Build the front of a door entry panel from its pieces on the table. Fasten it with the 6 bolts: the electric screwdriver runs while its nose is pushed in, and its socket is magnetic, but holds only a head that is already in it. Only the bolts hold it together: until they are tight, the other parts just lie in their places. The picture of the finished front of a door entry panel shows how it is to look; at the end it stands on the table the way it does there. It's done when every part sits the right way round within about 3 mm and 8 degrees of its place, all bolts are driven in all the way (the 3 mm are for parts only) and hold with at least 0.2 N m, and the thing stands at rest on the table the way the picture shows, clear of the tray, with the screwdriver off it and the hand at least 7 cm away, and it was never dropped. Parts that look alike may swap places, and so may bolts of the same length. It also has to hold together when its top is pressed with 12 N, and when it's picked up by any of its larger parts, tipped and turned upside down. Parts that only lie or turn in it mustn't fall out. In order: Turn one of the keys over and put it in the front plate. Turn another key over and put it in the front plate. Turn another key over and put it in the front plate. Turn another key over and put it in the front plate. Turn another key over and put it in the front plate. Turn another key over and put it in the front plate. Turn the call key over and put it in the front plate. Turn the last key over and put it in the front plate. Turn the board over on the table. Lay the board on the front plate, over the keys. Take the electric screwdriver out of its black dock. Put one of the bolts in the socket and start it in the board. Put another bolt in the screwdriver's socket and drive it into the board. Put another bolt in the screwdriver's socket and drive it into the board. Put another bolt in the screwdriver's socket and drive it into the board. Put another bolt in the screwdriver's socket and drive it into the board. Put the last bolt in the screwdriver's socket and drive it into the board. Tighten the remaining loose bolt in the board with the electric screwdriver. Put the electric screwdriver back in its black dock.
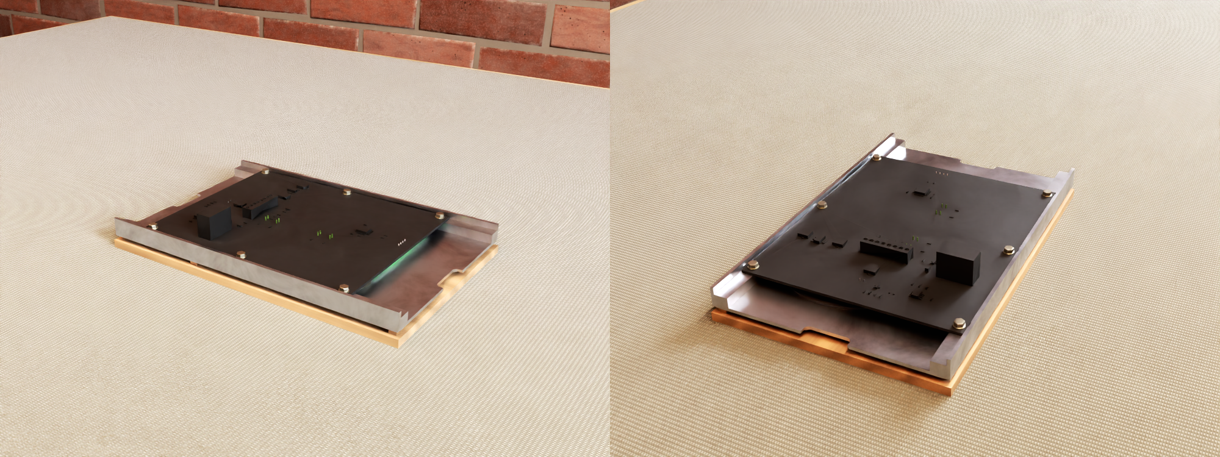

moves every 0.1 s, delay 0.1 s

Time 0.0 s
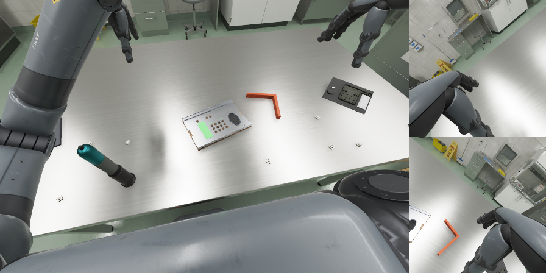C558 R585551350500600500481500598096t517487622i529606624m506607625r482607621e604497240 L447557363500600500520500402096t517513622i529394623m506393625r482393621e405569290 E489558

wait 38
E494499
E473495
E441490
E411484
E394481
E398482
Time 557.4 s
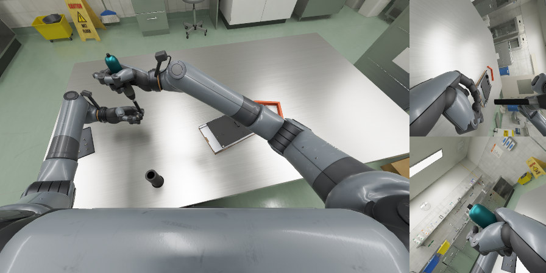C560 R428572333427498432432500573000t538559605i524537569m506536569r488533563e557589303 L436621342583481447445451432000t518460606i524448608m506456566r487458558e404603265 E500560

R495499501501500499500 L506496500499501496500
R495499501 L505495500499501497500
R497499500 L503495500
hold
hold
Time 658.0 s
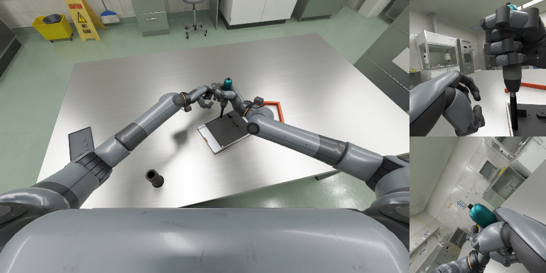C560 R505606364400496504504499600000t538559605i524538569m506537569r487533563e610586275 L511637379571570505460546421001t518466607i525442609m506456575r487460567e421603283 E500560

Ri500509488m501507490r500509491
Ri500509488m501507490r500509491
Ri500509488m501507490r500509491
Ri500509487m501507490r500509491
Ri500509487m501507490r500509491
Ri500509488m501507490r500509491
Ri500509488m501507490r500509491
Ri500509488m501507490r500509491 L499500500
Ri500509488m501507490r500509491 L488499497499497501500
R501503500500500499500i500509488m501507490r500509491 L474499493497493502500
R500503496503500498500i500509488m501507490r500509491 L462501487494488503500
R499503491506500497500i500509488m501507490r500509491 L455503483492484504500
R497504485510500496500i500509487m501507490r500509491 L452504481492482504500
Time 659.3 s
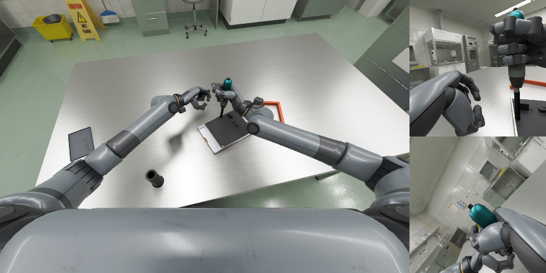C560 R505606363400497504504496600000t538559605i524538569m506537569r487533563e610586274 L498637375567574510469539413001t518466607i525442609m506456575r487460567e413606270 E500560

R496506481514500495500i500509488m501507490r500509491 L452503480492482504500
R495508479515500494500i500509488m501507490r500509491 L451503481492482505500
R495508480515500494500i500509488m501508490r500509491 L450503482493482505500
R497508483513500495500i500509488m501508490r500509491 L450503482493482504500
R498506487510500496500i500509488m501508490r500509491 L450503482493482504500
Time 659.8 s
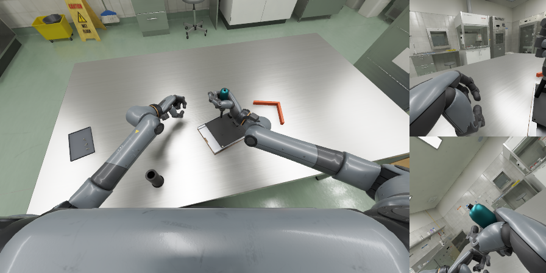C560 R502608353400504504502472596000t538559605i524538569m506536568r487533563e610589270 L470639365556581520498525403001t518466607i525442609m506456575r487460567e413613246 E500560

R500504491507500497500i500509488m501508490r500509491 L450504481493483504500
R501500495504501497500i500509488m501508490r500509491 L450504481493483504500
R502494498502501498500i500509488m501508490r500509491 L450503480493482503500
R502487500501500499500i500509488m501508490r500509491 L450502479493482503500
R503479504497500500500i500509488m501508491r500509492 L450501479492482503500
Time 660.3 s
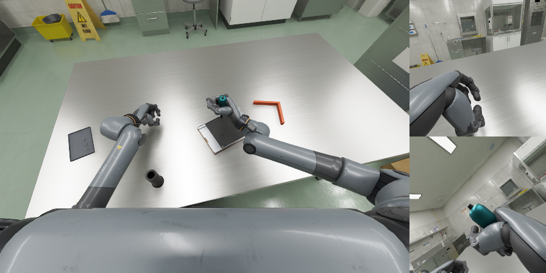C560 R501607349400507504502463593000t538559605i524538569m506536568r487533563e610589268 L440640353542587526533513406001t518466607i525442609m506456575r487460567e414613229 E500560

R503475508494500500500i500509488m501508491r500509492 L450500480492482503500
R501480507495500500500i500509488m501508491r500509492 L449500480493482503500
R500487505498499499500i500509487m501507490r500509492 L449501480493482504500
R500490504499499499500i500509487m501507490r500509492 L449500479492482503500
R499490505498498499500i500509487m501507490r500509492 L449500479492482503500
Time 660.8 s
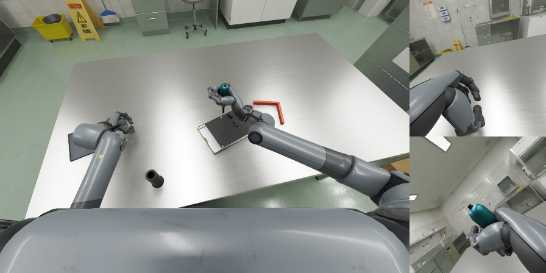C560 R502599352400506503501470595000t538559605i524538569m506537569r487533563e611588267 L415640343529592526559504419001t518466607i525442609m506456575r487460567e416612221 E500560

R499490506498498499500i500509487m501507490r500509492 L450500479492482503500
R499489508498498499500i500509487m501507490r500509492 L450500480492481503500
R500489508497498499500i500509487m501507490r500509492 L450501481492481502500
R500488508496498499500i500509487m501507490r500509492 L452502482492482502500
R500486509496498499500i500509487m501507490r500509492 L456501484493484503500e492498506
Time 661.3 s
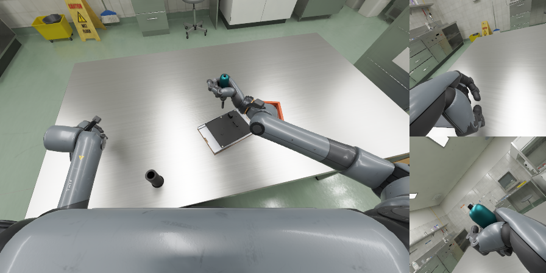C560 R501593356400507499497475597000t538559605i524538569m506537569r487533563e612585271 L387640332517596521583498444001t518466607i525442609m506456575r487460567e415612220 E500560

R500485509496498499500i500509487m501507490r500509492 L460501486494486502500
R502486508496499499500i500509487m501508490r500509492 L467502489496490501500
R502486507496500500500i500509487m501508490r500509492 L476503492498495501500
R501486506497500500500i500509487m501507490r500509492 L483504494
R502487506497500500500i500509487m501507490r500509492 L487505495
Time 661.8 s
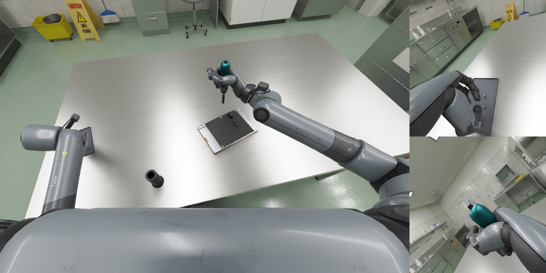C560 R501586360400506496495483598000t538559605i524538569m506537569r487533563e609589271 L369641325511598517592496461001t518466607i525442609m506456575r487460567e412610222 E500560

R502488505497500500500i500509487m501507490r500509492 L493503497
R502489505497501501500i500509487m501508490r500509492
R503489504497501501500i500509487m501508490r500509492
R503490502497501500500i500509487m501507490r500509492
R502490501498501500500i500509487m501507490r500509492
